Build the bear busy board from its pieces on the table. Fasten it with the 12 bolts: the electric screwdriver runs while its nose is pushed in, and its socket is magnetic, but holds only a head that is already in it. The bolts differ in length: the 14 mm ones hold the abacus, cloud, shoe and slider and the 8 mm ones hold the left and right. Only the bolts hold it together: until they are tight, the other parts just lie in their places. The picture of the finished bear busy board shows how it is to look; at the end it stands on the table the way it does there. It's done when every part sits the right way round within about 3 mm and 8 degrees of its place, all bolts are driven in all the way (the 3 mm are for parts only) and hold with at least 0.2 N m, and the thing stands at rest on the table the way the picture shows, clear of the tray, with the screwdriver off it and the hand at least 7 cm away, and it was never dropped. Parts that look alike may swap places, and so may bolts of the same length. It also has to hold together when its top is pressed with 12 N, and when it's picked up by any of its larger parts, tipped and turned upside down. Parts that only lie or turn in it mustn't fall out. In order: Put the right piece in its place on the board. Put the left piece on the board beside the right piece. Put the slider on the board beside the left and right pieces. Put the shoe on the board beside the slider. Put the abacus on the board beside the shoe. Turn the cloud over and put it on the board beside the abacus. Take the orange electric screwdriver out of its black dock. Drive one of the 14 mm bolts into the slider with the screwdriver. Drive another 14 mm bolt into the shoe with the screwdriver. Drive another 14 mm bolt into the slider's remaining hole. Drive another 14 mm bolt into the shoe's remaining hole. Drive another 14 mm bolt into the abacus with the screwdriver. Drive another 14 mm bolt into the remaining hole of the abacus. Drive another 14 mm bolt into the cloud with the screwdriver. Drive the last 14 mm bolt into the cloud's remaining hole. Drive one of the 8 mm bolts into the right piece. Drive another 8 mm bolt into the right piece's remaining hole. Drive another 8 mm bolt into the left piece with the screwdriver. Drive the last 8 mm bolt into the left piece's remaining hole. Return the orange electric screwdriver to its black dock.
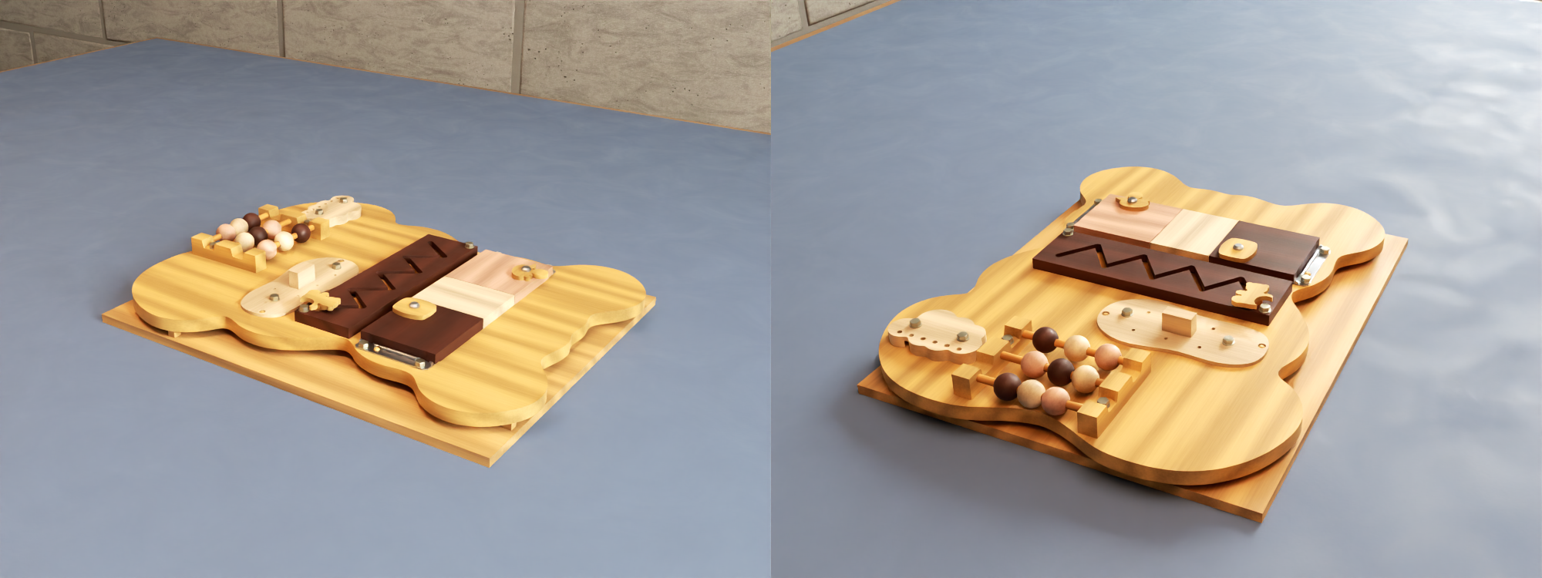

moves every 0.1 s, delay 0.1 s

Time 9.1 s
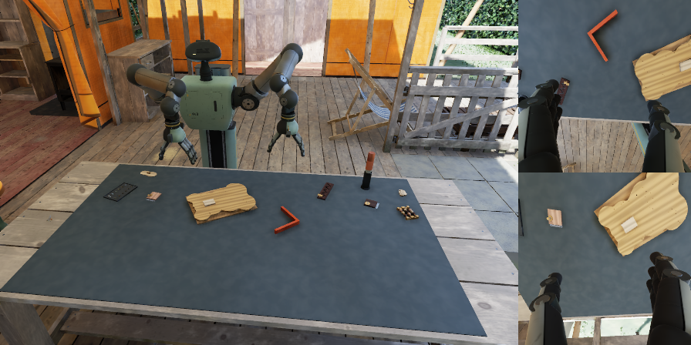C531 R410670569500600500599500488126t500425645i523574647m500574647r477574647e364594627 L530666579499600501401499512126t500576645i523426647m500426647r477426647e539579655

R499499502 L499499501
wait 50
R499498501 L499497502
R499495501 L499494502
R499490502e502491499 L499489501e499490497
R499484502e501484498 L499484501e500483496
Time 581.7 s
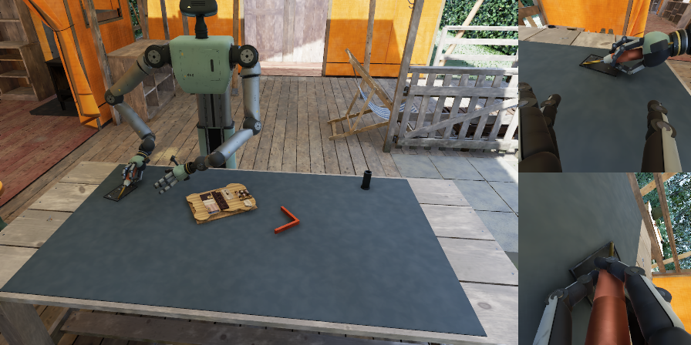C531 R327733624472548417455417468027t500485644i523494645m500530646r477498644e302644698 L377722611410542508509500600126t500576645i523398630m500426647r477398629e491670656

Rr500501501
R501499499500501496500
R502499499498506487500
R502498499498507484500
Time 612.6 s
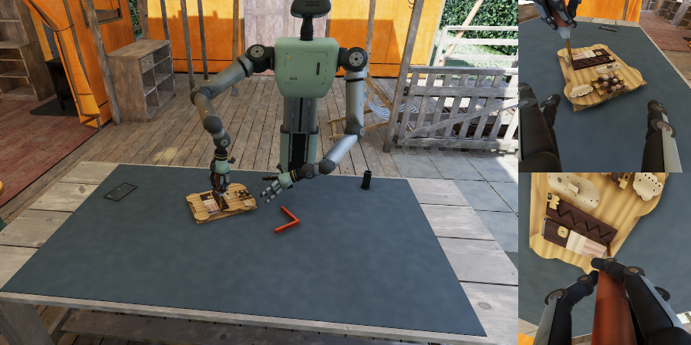C531 R452708567487599488582504442027t500485643i523490641m500530647r477494642e430623639 L506722590410542509510500600126t500576645i523398630m500426647r477398629e620670635

Ri500496498r500497498
Rt500520490i500499500m500475494r500500501
Rt500514494i500502502m500478496r500503502
R501504503501500500500t500509497i500504503m500481497r500505503
R501504502502500500500t500506497i500505502m500482497r500505502
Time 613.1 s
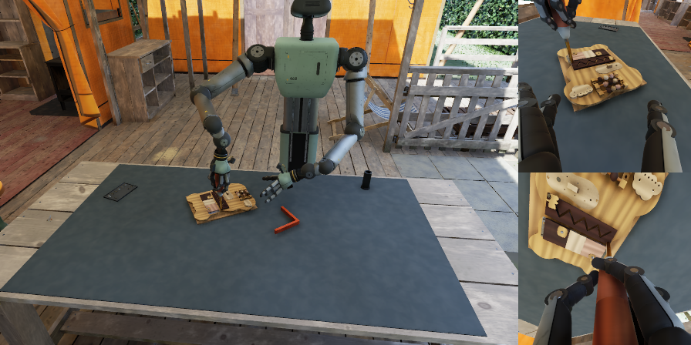C531 R452708567488599488582503442028t500485643i523492643m500530647r477497644e430623639 L506722590410542509510500600126t500576645i523398630m500426647r477398629e620670635

R500504502503500499500t500504498i500505502m500483497r500505502e502497493
R500505502504500498500t500503499i500505502m500484498r500505502
R500505503504500497500t500502500i500506503e503496493
R500505504505500496500t500501500m500485498
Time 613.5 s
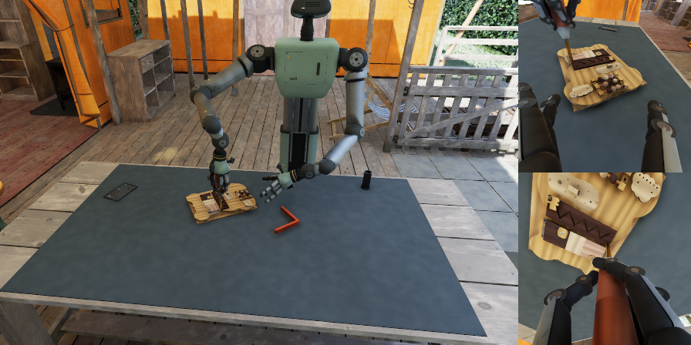C531 R452708566491599492582503442029t500484644i523493643m500530647r477501645e430621637 L506722590410542509510500600126t500576645i523398630m500426647r477398629e620670635

R499505503505500496500i500507504m500486498e504496490
R500504503506500497500
R501503503506500497500t500501499i500508503m500487498e506497488
R502503503505500497500t500501500i500507503
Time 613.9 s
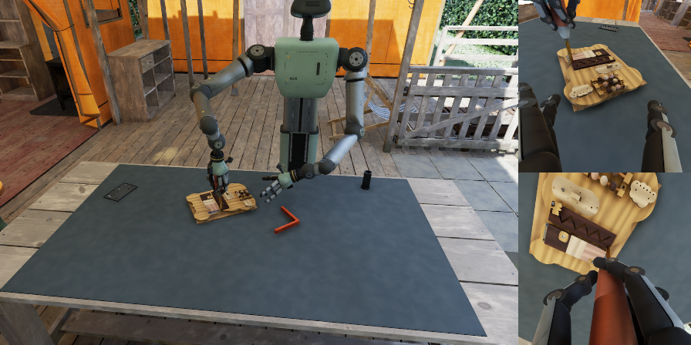C531 R452709567497600499582502442030t500482644i523494644m500529648r477502646e431619634 L505722590410542509510500600126t500576645i523398630m500426647r477398629e620670635

R502503503504500498500m500488498
Ri500505502e504498494
R501502503501500499500m500489498
Rr500502501
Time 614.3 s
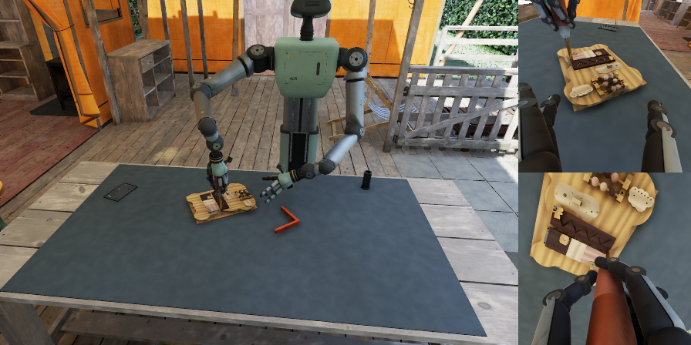C531 R452709567499600501582501442030t500481644i523495644m500528648r477501645e431618632 L506722590410542509510500600126t500576645i523398630m500426647r477398629e620670635

hold
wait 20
R501502502t500507498i500503501m500488498r500501500
R501499502t500516493i500498499m500483496r500496498
R500498503501500499500t500526487i500492496m500477493r500490495e500495497
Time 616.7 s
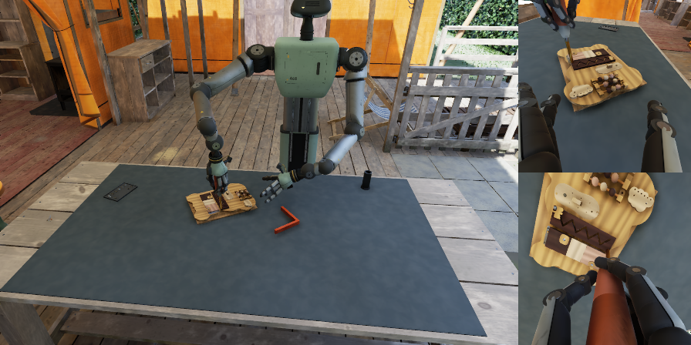C531 R452708567499600501582501442029t500482644i523495644m500528648r477501645e431618632 L505722590410542509510500600126t500576645i523398630m500426647r477398629e620670635

R495499503500500495500t500528485i500491495m500474492r500489494e495491501
R490500503499500490500r500490495e491490506
R486502504499500485500i500493496r500495497
R483503504499500483500i500494497m500473492r500497499
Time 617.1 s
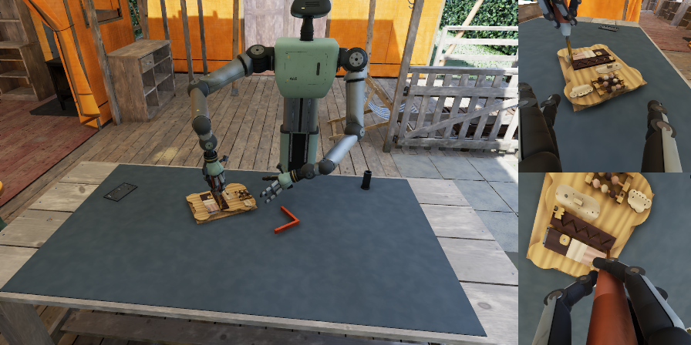C531 R448709567513599500581490443027t500484644i523493643m500528648r477496643e428614636 L505722590410542509510500600126t500576645i523398630m500426647r477398629e621670635

R482505505499500482500
R484506505498500483500m500473491
R486505505498500486500
R490503503499500489500m500472491
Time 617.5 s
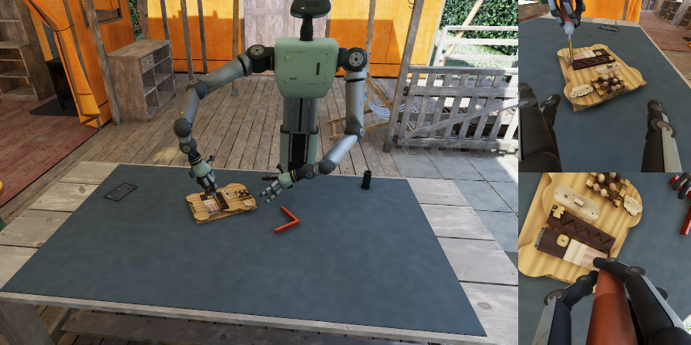C531 R441711568537593497576468443027t500484644i523493643m500529648r477497643e427615638 L505722590410542509510500600126t500576645i523398630m500426647r477398629e621670635

R496498502
R501491501e502494494
R503483501
R504477500r500497499e495485499
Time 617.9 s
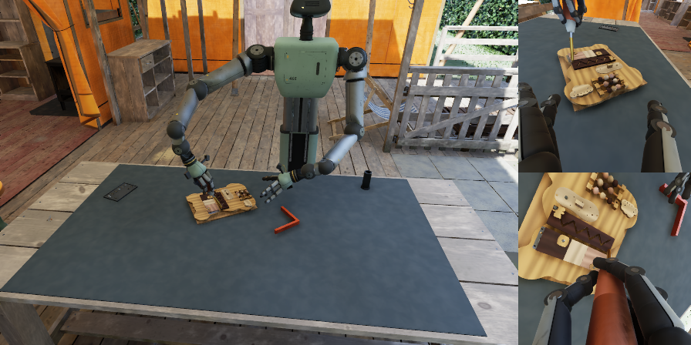C531 R440708568541591497574465443027t500484644i523493643m500529648r477497643e427614637 L505722590410542509510500600126t500576645i523398630m500426647r477398629e621669635

R503475501
R501477500e495485500
R501487501
hold
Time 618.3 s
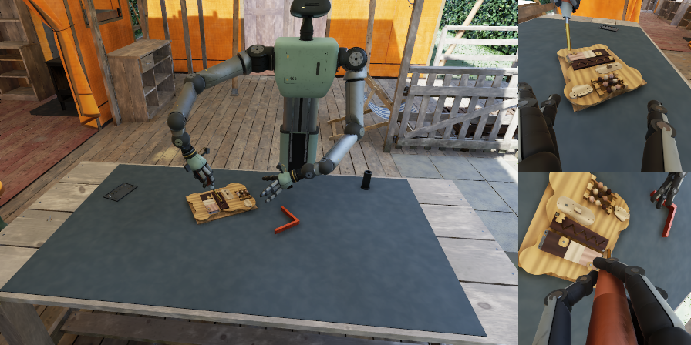C531 R440700568541591497574465443027t500484644i523493643m500529648r477497644e424608639 L505722590410542509510500600126t500576645i523398630m500426647r477398629e621670635

Rm500472490
Rr500498499
hold
hold
hold
Ri500495497
Rm500471490
hold
hold
Ri500495498r500499500
hold
hold
hold
hold
hold
Rm500471489
hold
hold
hold
hold
hold
Rr500499500
hold
hold
hold
hold
Rm500470489
hold
Ri500495498
hold
hold
Ri500495497
Rr500499500
Rm500470488r500500501
hold
Ri500496498r500499500
Rr500499499
Rt500525486
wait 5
Rr500500501
hold
hold
Rr500499500
Rt500525487r500499499
Ri500497499
hold
hold
Ri500496498r500501500
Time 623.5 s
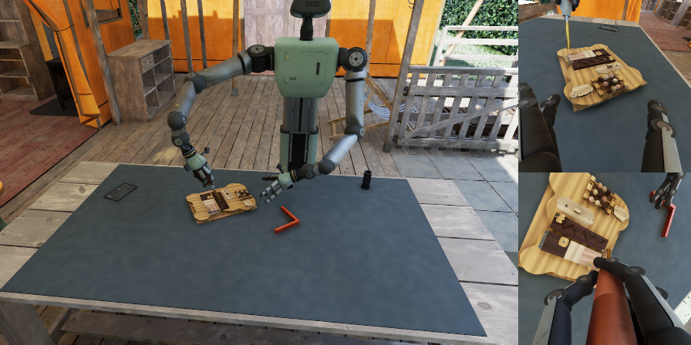C531 R440700568541591497574465443027t500484644i523494644m500529647r477498644e424608638 L505722590410542509510500600126t500576645i523398630m500426647r477398629e621670635

hold
hold
hold
hold
Rm500469487
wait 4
B500496500
B499489500
R500498502 B499482500
B498475500
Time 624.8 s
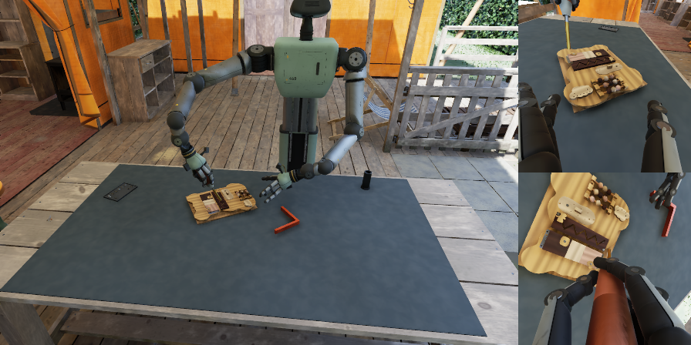C531 R438700569541591497574465443027t500484644i523494644m500529647r477498644e420608639 L503722591410542509510500600126t500576645i523398630m500426647r477398629e616670636

Rr500501501 B498469500
B497463500
B497458499
B497453499
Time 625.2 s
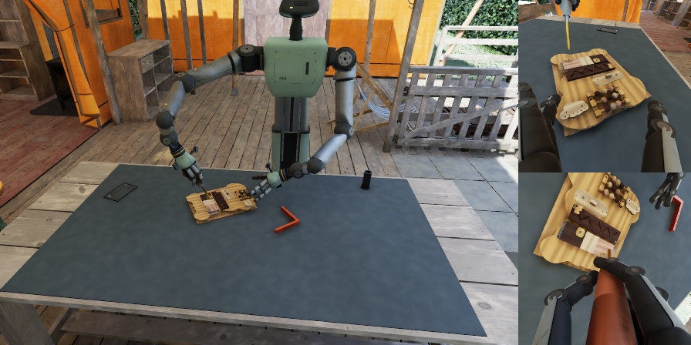C531 R423700571541591497574465443027t500484644i523494644m500529647r477498645e404608642 L488722593410542509510500600126t500576645i523398630m500426647r477398629e600670639

B497449500
B496446500
B496443499
B496440499
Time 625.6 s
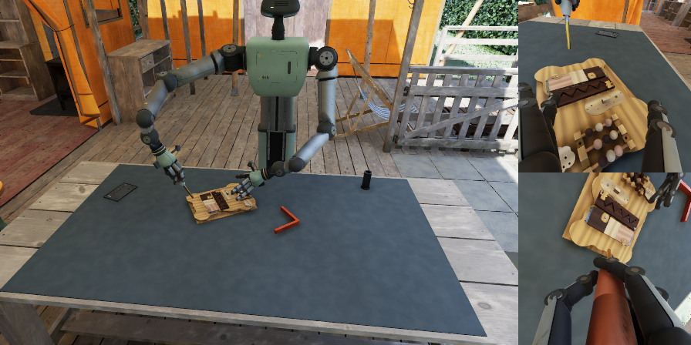C531 R399700575541591497574465443027t500484644i523494644m500529647r477498645e381608646 L465722597410542509510500600126t500576645i523398630m500426647r477398629e577670642

B496437500
B496436500
B496437499
B495437499
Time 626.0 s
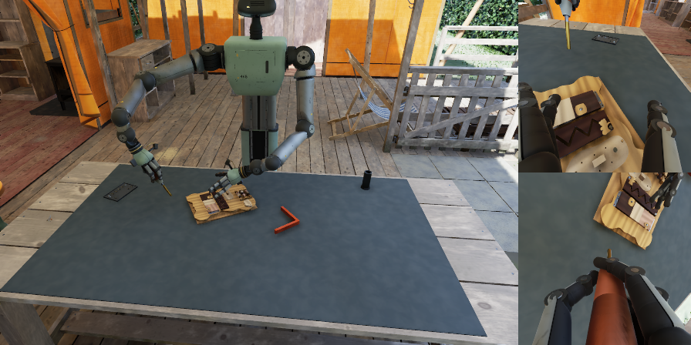C531 R372700580541591497574465443027t500484644i523494644m500529647r477498645e353608651 L437722602410542509510500599126t500576645i523398630m500426647r477398629e549670647

B495438499
B496441500
B496444500
B496448500
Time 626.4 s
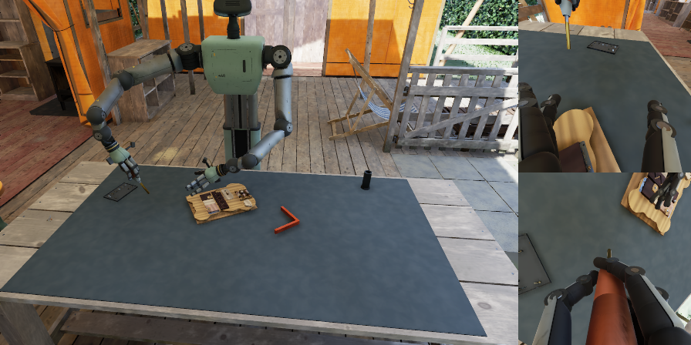C531 R345700585541591497574465443027t500484644i523494644m500529647r477498645e327608656 L410722607410542509510500599126t500576645i523398630m500426647r477398629e523670652

B497451499
B497455499
B497460500
B498466500
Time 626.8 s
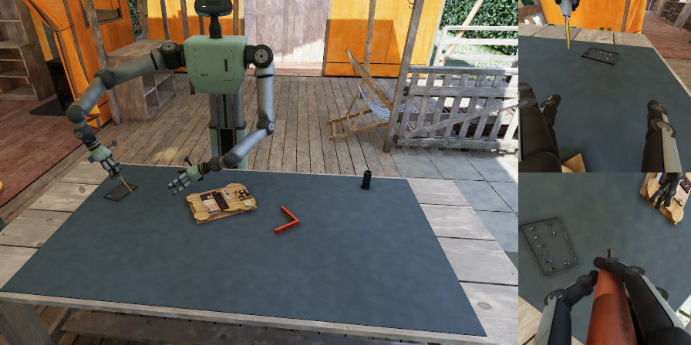C531 R324700589541591497574465443027t500484644i523494644m500529647r477498645e307608659 L389722610410542509510500599126t500576645i523398630m500426647r477398629e503670655

B499473500
B499479500
B499485500
B499492500
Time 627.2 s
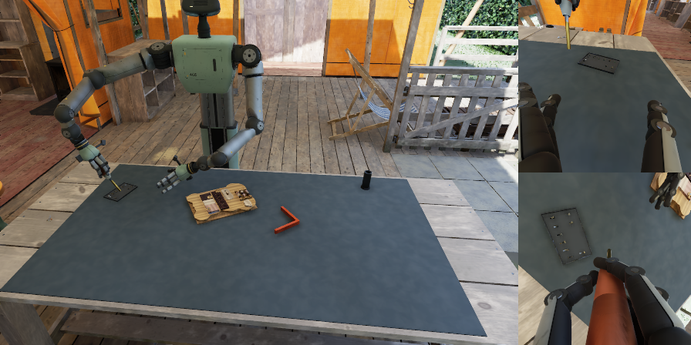C531 R313700590541591497574465443027t500484644i523494644m500529647r477498645e297608661 L378722612410542509510500599126t500576645i523398630m500426647r477398629e493670656

Rt500524488
hold
hold
hold
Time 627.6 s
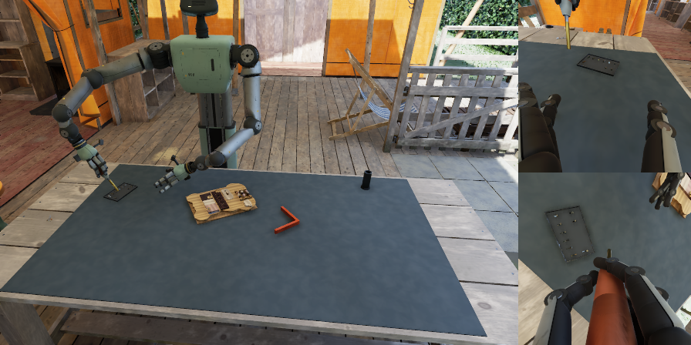C531 R312700591541591497574465443027t500484644i523494644m500529647r477498645e296608661 L377722612410542509510500599126t500576645i523398630m500426647r477398629e493670657

hold
hold
hold
hold
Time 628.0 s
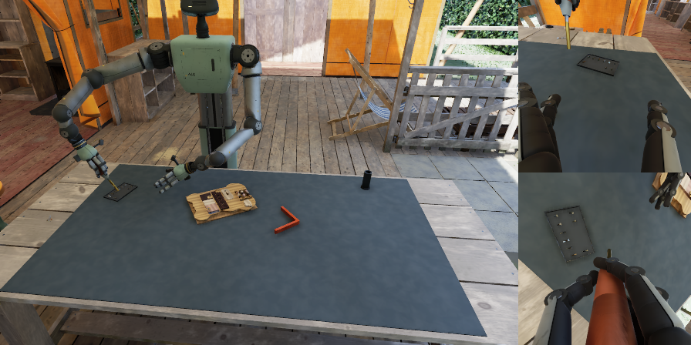C531 R311700591541591497574465443027t500484644i523494644m500529647r477498645e296608661 L377722612410542509510500599126t500576645i523398630m500426647r477398629e493670657

hold
hold
hold
hold
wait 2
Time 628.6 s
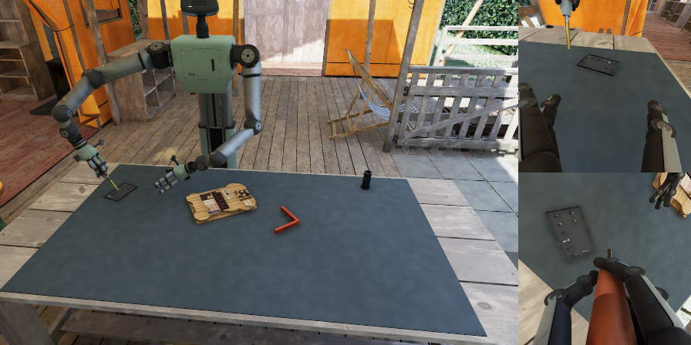C531 R312700591541591497574465443027t500484644i523494644m500529647r477498645e296608661 L377722612410542509510500599126t500576645i523398630m500426647r477398629e493670657

R502498502501502501500
R502498504502505502500
R501497508505511503500
R502497513508519505500
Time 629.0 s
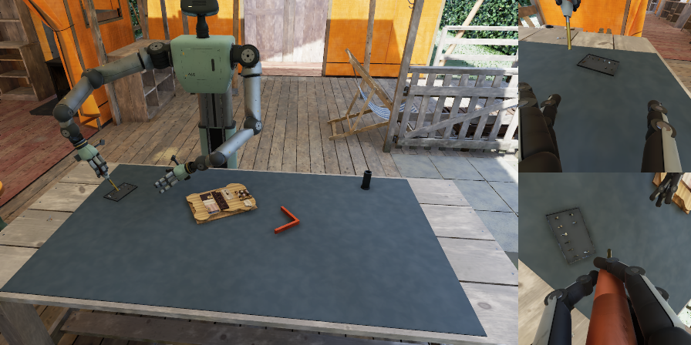C531 R312700592538592497569469435027t500484644i523494644m500529647r477498645e295608663 L377722612410542509510500599126t500576645i523398630m500426647r477398629e493670657

R503497518510527508500
R503497521511532509500
R502497522512537510500
R503499523512541512500
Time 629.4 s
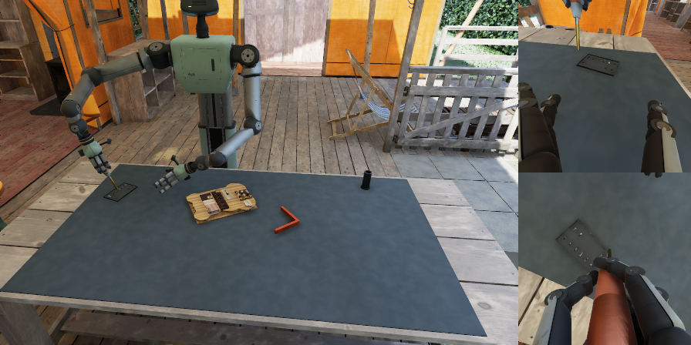C531 R312700601524597498533490406027t500484644i523494644m500529647r477498645e292607671 L377722612410542509510500599126t500576645i523398630m500426647r477398629e493670657

R503499523510543512500
R503499524508543512500
R503501522506540512500
R503505519504532510500e500501499
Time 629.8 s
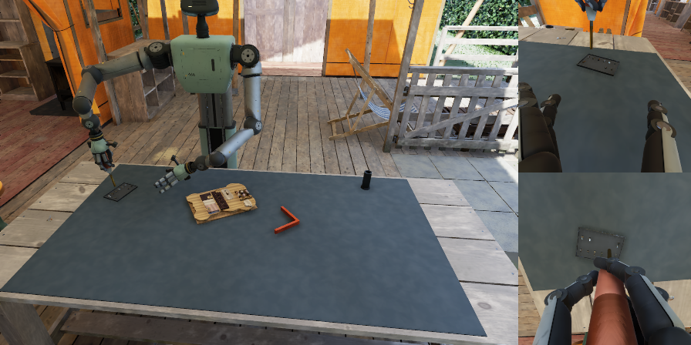C531 R312701610506600502472503404027t500485644i523494644m500529647r477498645e290607676 L377722612410542509510500599126t500576645i523398630m500426647r477398629e493670657

R503508514503524507500
R502509509502516504500
R502508506501509503500
R501506503
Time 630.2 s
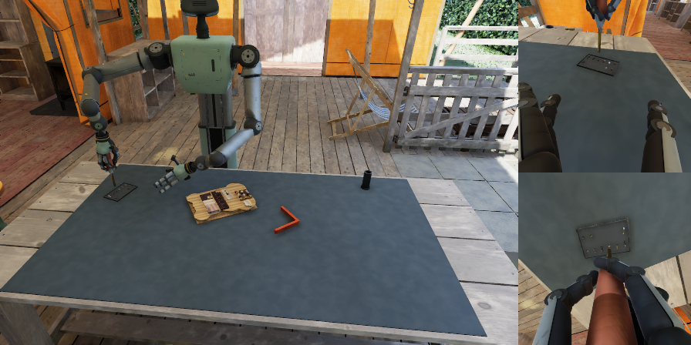C531 R313706615498600504447503415027t500485644i523494644m500529647r477498645e290609675 L377722612410542509510500599126t500576645i523398630m500426647r477398629e493670657

R501503502
R501500501
hold
hold
hold
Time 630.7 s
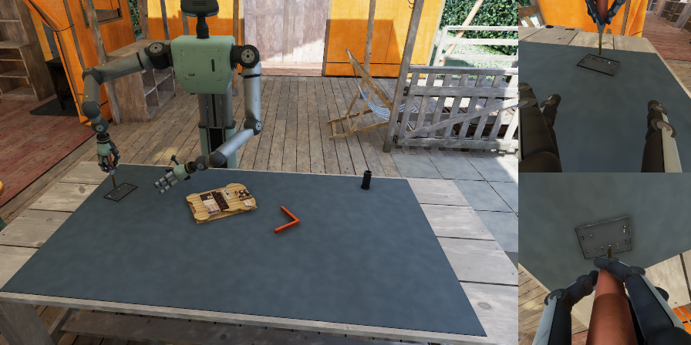C531 R313707615498600504447503415027t500485644i523494644m500529647r477498645e291609675 L377722612410542509510500599126t500576645i523398630m500426647r477398629e493670657

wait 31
R502501499500501500500
R503504498
R503507497
R502508497501500499500
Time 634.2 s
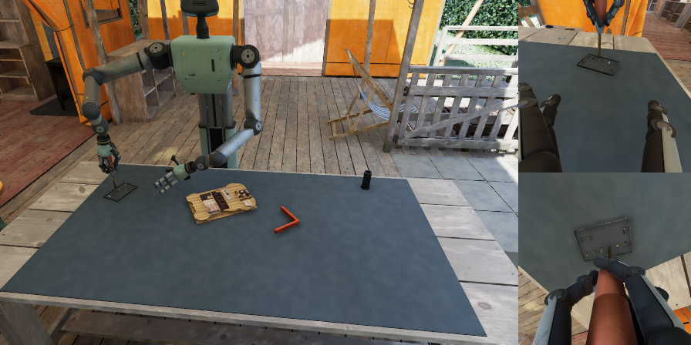C531 R313710614498600504446503416027t500485644i523494644m500529647r477498645e291611674 L377722612410542509510500599126t500576645i523398630m500426647r477398629e493670657

R502506498
R502503500
R501501501
R501500502
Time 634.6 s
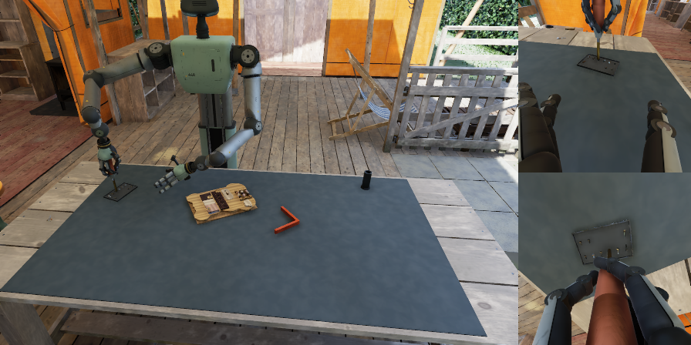C531 R314712613500600506446505416027t500485644i523494644m500529647r477498645e292612672 L377722612410542509510500599126t500576645i523398630m500426647r477398629e493670657

hold
hold
R501498500
hold
hold
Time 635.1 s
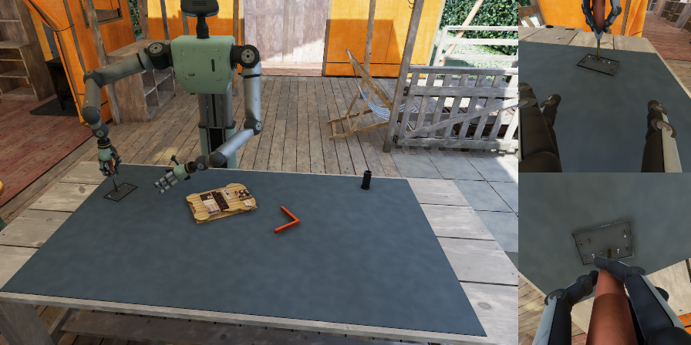C531 R314713613500600506446504416027t500485644i523494644m500529647r477498645e292612672 L377722612410542509510500599126t500576645i523398630m500426647r477398629e493670657

hold
R501499502
hold
R501499502
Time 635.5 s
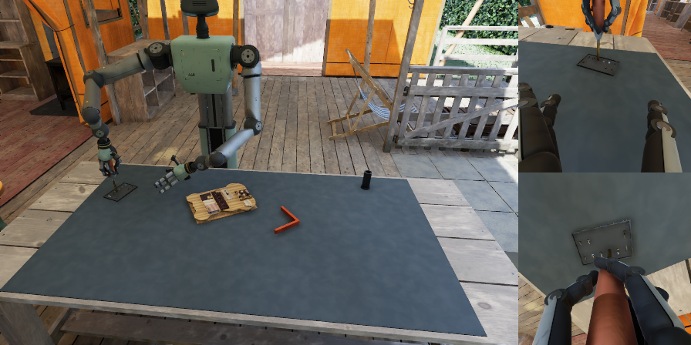C531 R314713613500600505446504416027t500485644i523494644m500529647r477498645e292612672 L377722612410542509510500599126t500576645i523398630m500426647r477398629e493670657

Rt500523489
hold
hold
hold
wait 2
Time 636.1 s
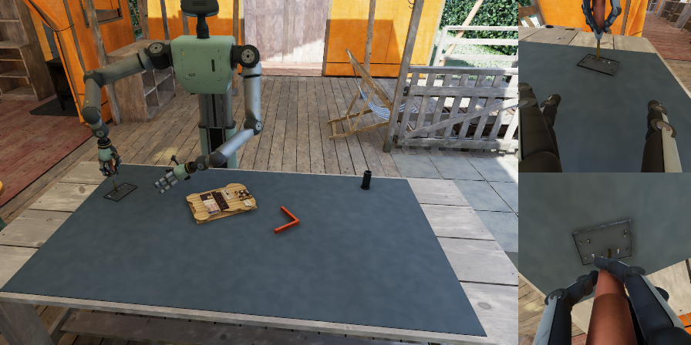C531 R314713613500600505446504416027t500485644i523494644m500529647r477498645e292612673 L377722612410542509510500599126t500576645i523398630m500426647r477398629e493670657

R502500501500497500500
R503500501500492500500
R506499499500485500500
R509500497500476500500
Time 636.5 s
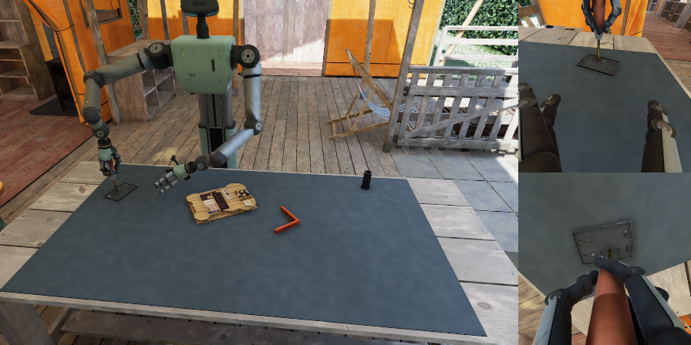C531 R314713613499600505454504412027t500485644i523494644m500529647r477498645e293612672 L377722612410542509510500599126t500576645i523398630m500426647r477398629e493670657

R510500496500470500500
R510499497500466500500
R510499497500464500500
R510499495500464500500
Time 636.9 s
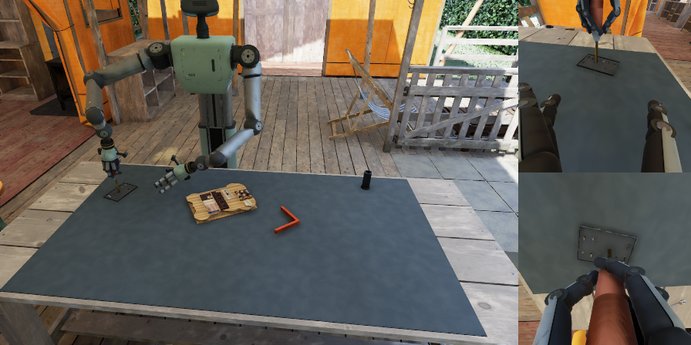C531 R318713611496600504499504400027t500485644i523494644m500529647r477498645e294613669 L377722612410542509510500599126t500576645i523398630m500426647r477398629e493670657

R510499494500464500500e504498490
R510499494500464500500
R509499494500464500500
R507499493500464500500
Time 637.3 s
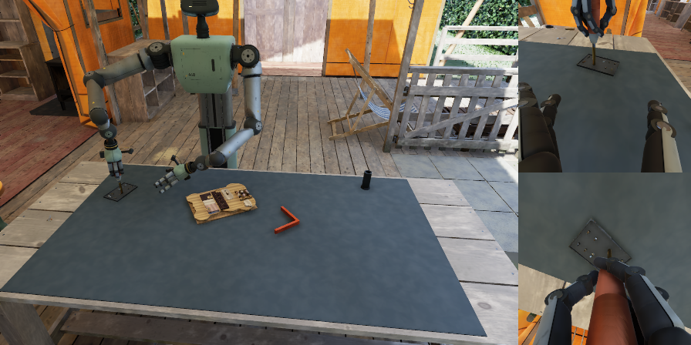C531 R321713608494600502552505414027t500485644i523494644m500529647r477498645e295612666 L377722612410542509510500599126t500576645i523398630m500426647r477398629e493670657

R504499491500464500500
R501499489500464499500
R498500488499464499500
R495499487499463500500
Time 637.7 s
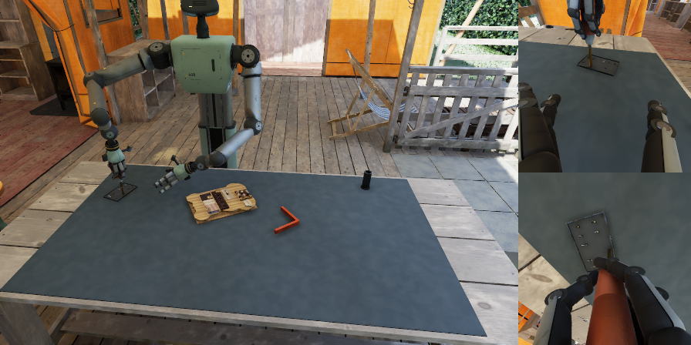C531 R322713604495600499589504455027t500485644i523494644m500529647r477498645e296612664 L377722612410542509510500599126t500576645i523398630m500426647r477398629e493670657

R494499488500465501500e503495492
R496499488500468500500
R498499488499475500500
R500499487499486500500
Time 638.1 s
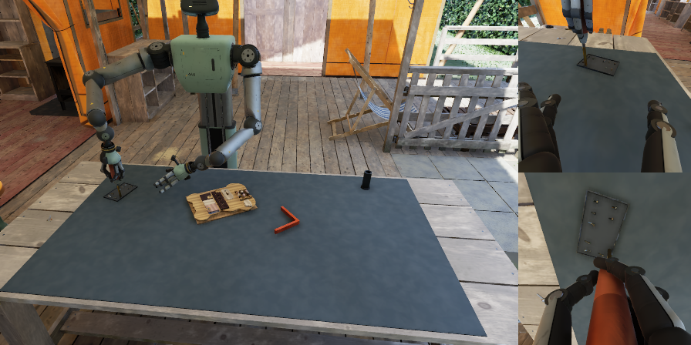C531 R320713598496600497600504503027t500485644i523494644m500529647r477498645e297610661 L377722612410542509510500599126t500576645i523398630m500426647r477398629e492670657

R502500489
R504499494499503500500
R506499498499507500500
R506499500499506499500
